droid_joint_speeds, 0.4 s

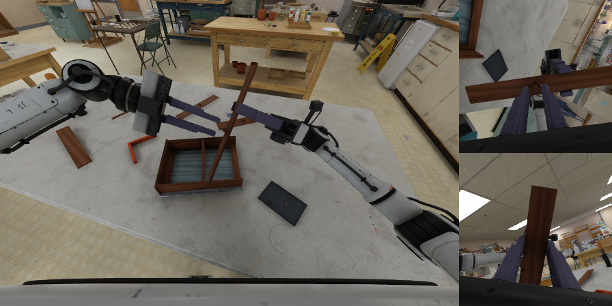R joints 36 35 -43 88 -16 58 -69, 478 -24 322, 0 91 42, 86 21 -46, 40. L joints 71 54 -66 106 -50 55 -114, 447 43 292, -1 -91 -42, 50 -37 78, 23. Torso joints 338. Base. Head 0 50. Camera 147 0 543, 64 0 -77, 0 -100 0

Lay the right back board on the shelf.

[0.00, 0.00, 0.00, 0.00, 0.00, 0.00, 0.00, 0.77, -0.01, -0.11, -0.06, 0.02, -0.11, -0.12, 0.07, 0.82, 0.000, 0.000, 0.000, 0.000, 0.00, 0.00]
